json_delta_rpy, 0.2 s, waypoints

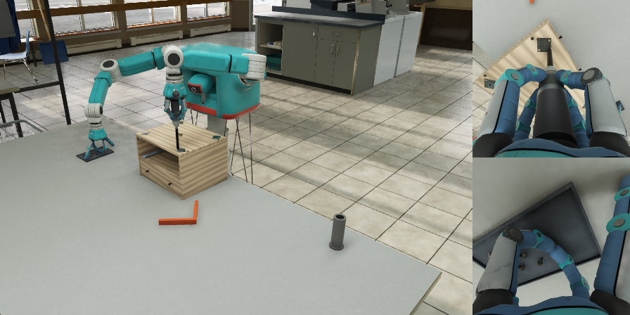R 517 -298 764, 0 0 -100, -23 97 0, 0, tips 0 -6 110, 88 0 115, 0 6 110, -90 0 113. L 527 296 1088, 3 -1 -100, 99 11 3, 22, tips 0 16 122, 17 0 122, 0 -20 122, -19 0 122. Base. Camera 1450 1383 1588, -68 -59 -43, -65 76 0

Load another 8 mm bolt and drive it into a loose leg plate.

{"right": {"position": {"x": 0.6, "y": 0.1, "z": 10.7}, "rotation": {"roll": 0.0, "pitch": 0.3, "yaw": 0.0}, "thumb": {"thumb_x": 0.0, "thumb_y": 3.7, "thumb_z": -2.3}, "index": {"index_x": -4.5, "index_y": 0.0, "index_z": 3.0}, "middle": {"middle_x": 0.0, "middle_y": -6.1, "middle_z": -4.2}, "ring": {"ring_x": 5.4, "ring_y": 0.0, "ring_z": 4.0}}, "left": {"position": {"x": 0.4, "y": 0.3, "z": -6.8}, "rotation": {"roll": 0.0, "pitch": 0.2, "yaw": 0.0}, "grip": 0.06, "thumb": {"thumb_x": -1.0, "thumb_y": -24.1, "thumb_z": -16.0}, "index": {"index_x": -35.1, "index_y": 6.0, "index_z": -26.9}, "middle": {"middle_x": -3.0, "middle_y": 31.0, "middle_z": -21.9}, "ring": {"ring_x": 37.0, "ring_y": 6.0, "ring_z": -29.0}}}
